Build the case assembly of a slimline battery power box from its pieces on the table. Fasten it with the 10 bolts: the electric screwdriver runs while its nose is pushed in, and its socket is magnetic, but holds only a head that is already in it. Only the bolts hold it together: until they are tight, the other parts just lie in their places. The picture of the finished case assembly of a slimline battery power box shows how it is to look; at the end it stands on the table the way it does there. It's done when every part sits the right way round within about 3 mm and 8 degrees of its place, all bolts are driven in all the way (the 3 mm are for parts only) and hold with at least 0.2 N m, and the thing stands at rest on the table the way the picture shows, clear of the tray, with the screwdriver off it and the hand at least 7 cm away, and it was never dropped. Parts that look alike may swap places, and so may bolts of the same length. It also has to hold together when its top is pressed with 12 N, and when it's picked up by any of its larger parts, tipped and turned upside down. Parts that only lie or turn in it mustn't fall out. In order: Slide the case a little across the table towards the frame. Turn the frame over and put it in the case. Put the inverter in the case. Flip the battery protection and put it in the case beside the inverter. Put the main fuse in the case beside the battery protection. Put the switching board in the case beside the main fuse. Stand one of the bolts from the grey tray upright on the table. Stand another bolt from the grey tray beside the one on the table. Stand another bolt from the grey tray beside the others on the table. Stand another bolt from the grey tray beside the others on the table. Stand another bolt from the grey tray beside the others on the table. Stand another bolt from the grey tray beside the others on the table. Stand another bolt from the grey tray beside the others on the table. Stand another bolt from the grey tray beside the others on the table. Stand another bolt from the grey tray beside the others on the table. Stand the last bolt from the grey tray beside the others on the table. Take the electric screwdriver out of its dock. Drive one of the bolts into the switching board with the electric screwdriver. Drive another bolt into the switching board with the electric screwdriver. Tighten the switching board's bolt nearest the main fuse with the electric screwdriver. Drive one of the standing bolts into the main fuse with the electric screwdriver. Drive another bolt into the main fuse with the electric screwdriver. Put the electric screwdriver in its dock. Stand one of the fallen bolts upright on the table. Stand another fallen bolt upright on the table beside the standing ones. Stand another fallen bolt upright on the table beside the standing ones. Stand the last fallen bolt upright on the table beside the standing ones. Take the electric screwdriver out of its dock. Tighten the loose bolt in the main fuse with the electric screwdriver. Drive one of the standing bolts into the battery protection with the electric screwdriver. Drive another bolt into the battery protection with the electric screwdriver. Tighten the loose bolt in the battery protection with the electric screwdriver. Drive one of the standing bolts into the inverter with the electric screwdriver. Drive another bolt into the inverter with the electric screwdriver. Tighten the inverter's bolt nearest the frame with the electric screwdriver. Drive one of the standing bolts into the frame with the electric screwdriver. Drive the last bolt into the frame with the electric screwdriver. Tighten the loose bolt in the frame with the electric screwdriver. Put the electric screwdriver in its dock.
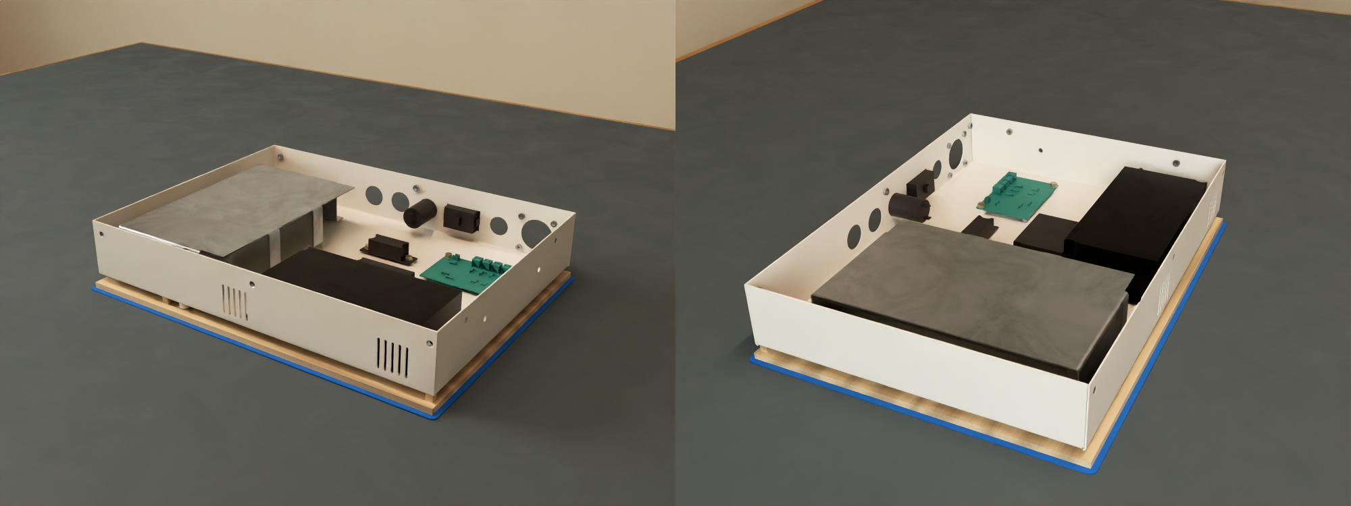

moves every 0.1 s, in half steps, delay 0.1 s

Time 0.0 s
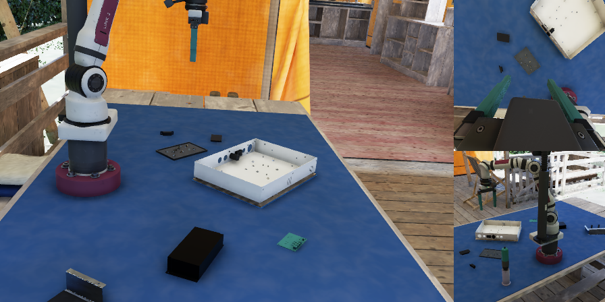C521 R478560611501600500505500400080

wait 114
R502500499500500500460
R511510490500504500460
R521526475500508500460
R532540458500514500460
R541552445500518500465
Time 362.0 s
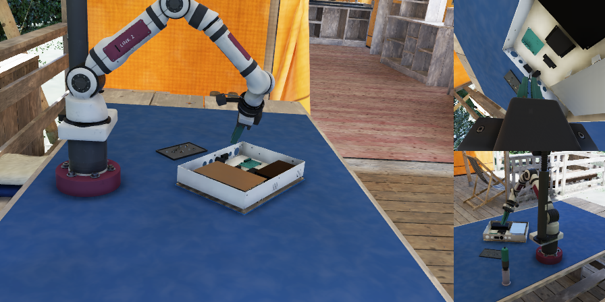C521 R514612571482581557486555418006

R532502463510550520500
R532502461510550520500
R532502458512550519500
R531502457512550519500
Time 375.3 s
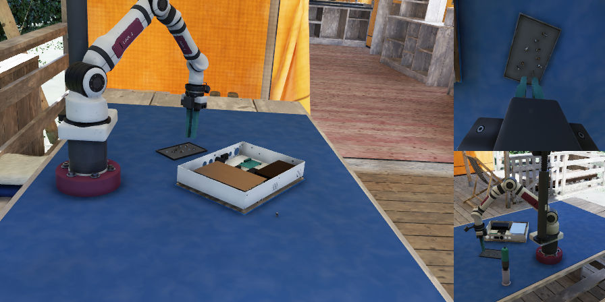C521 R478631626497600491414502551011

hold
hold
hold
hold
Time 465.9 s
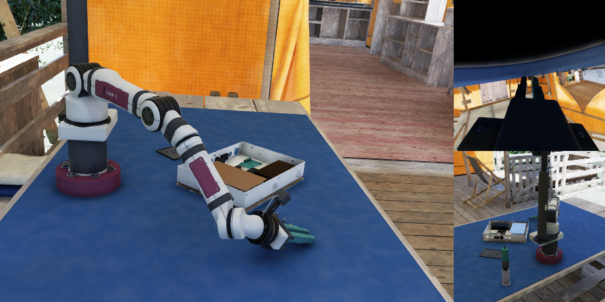C521 R558635485574540554452477584011

R496502502
R493500499
R487496493
R484492490
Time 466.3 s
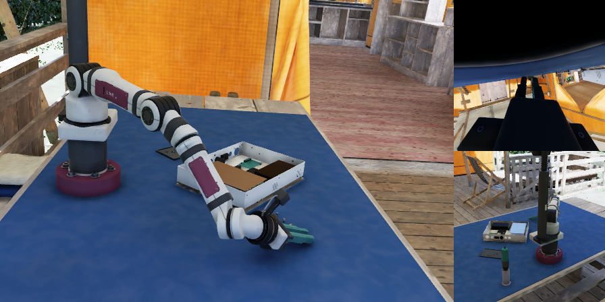C521 R558635484574540554451477584011

R487480500497496499500
R490466514494492497503
R497454538485484492500
R506448564476474488496
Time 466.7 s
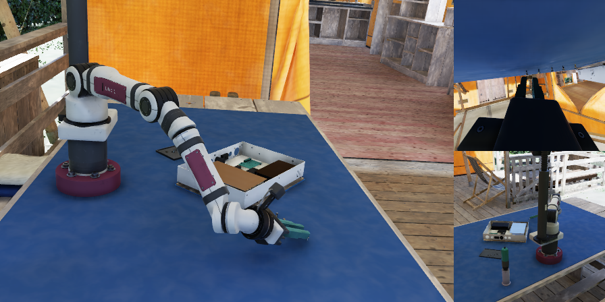C521 R555631485573541555449480584014

R509452581469466484500
R506460589466462482500
R503466593467460479500
R501472592467460476500
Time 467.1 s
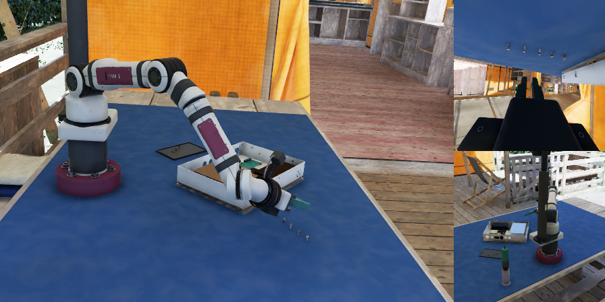C521 R556621501565546560431504572010

R495476590468460478500
R492478592470458477500
R489480591472458476500
R486484586472458476500
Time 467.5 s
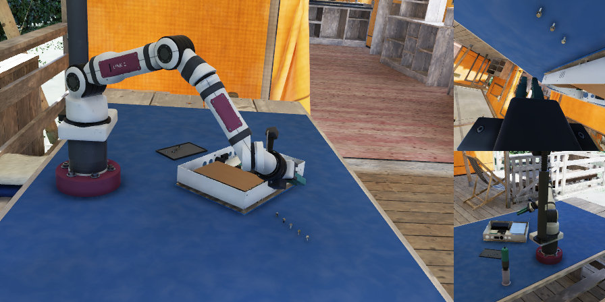C521 R555616520555551567416532545010

R484486583474456475500
R481488584474456475500
R476492584475456474500
R475492581477456474500
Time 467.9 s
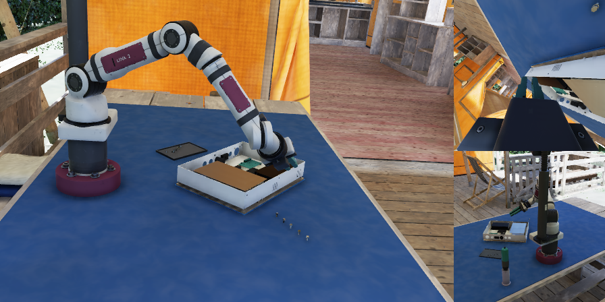C521 R551613538543556571416553509010

R474494579477456474500
R472496580479456473500
R468498577482456473500
R466498574482456473500
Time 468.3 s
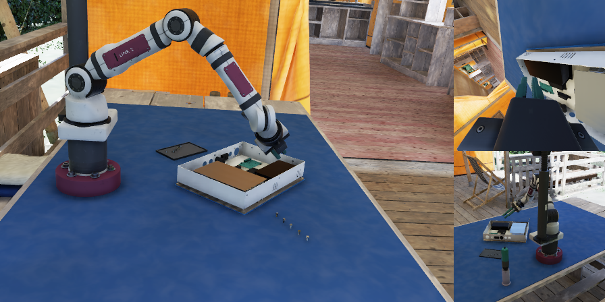C521 R545612555532561573432568474010

R464498573482454473500
R461498572483454473500
R459498569485454472500
R459498564486454473500
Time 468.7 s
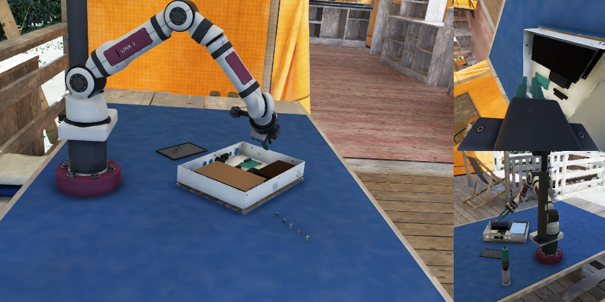C521 R537612571521565573461574445010

R460498562486454473500
R456500559488454472500
R455500557489454474500
R456498554489454474500
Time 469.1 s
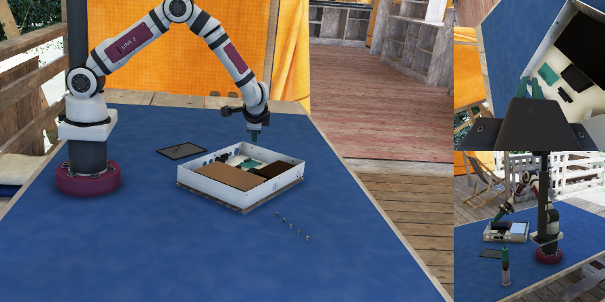C521 R527612586509570571503571429010

R454500554491452473500
R452504550492452475500
R450504546493452474500
R447504546494454476500
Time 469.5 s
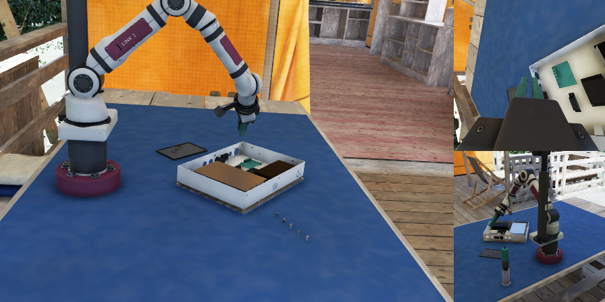C521 R519612596500574567537562431010

R446506544494454476500
R447506541496452475500
R446508539496450475500
R445510538497452477500
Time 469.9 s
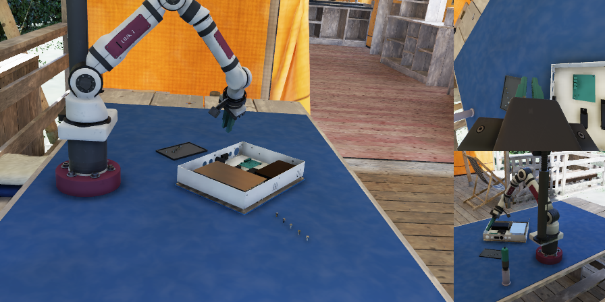C521 R507613605491578562571549449010

R446512535497452477500
R443514534498450479500
R444516531500450478500
R442518528500452478500
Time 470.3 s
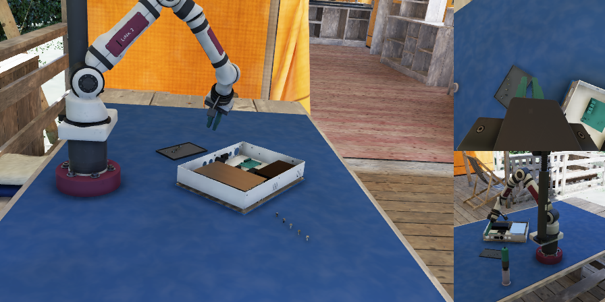C521 R496616613484582555592533479010

R443518525500452478500
R444522522501450479500
R445528520501450479500
R442534519501450481500
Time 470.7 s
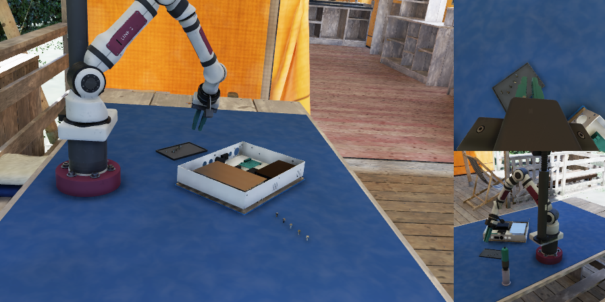C521 R483620619479585548598516515010

R448542516502454483500
R457554509502462486500
R471550504502476490500
R488536502500488496500
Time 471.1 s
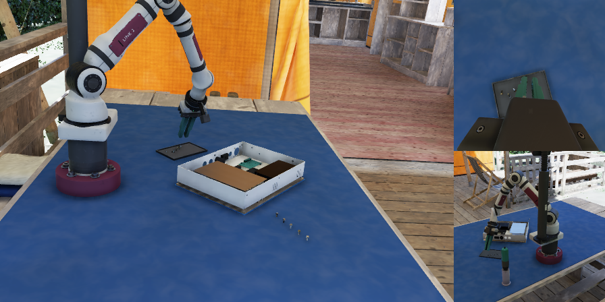C521 R471631623474588540587502550010

R496520502
R500508500
hold
hold
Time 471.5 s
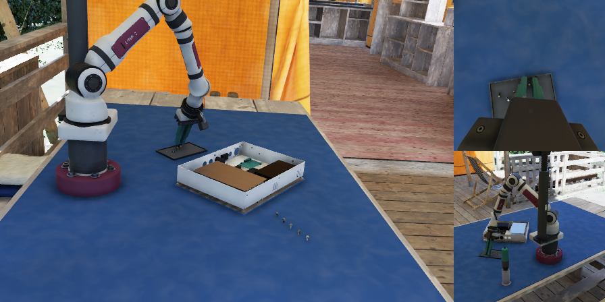C521 R470635623474588539585501553010

hold
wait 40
R500502500500498500500
R502506499502490499500
R502508499502484499500
